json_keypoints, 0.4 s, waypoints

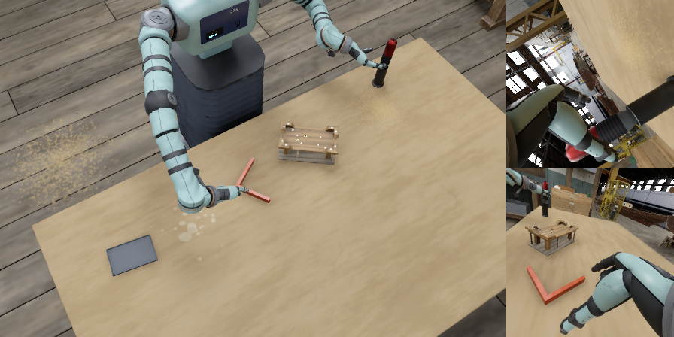R 592 -256 133, -40 31 -86, 52 85 6, 61, tips 13 -10 103, 13 89 104, 5 36 62. L 395 481 159, 23 92 -31, -97 22 -5, 81, tips 12 9 103, 18 -86 105, 3 -87 105. Base. Camera 1263 -579 1492, -44 27 -86, 51 86 0
{"right": {"points": [640.7, -293.5, 235.9, 571.3, -290.5, 130.1, 613.5, -222.1, 135.0], "thumb": [13.0, -10.4, 103.3], "index": [12.7, 89.0, 103.7], "middle": [5.1, 36.4, 62.4]}, "left": {"points": [367.2, 370.4, 195.6, 345.7, 492.5, 156.1, 443.6, 470.0, 161.2], "thumb": [12.5, 8.6, 103.5], "index": [18.1, -85.6, 105.4], "middle": [3.3, -87.3, 105.1]}, "base": [0.0, 0.0, 0.000]}

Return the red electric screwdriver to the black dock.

{"done": true}
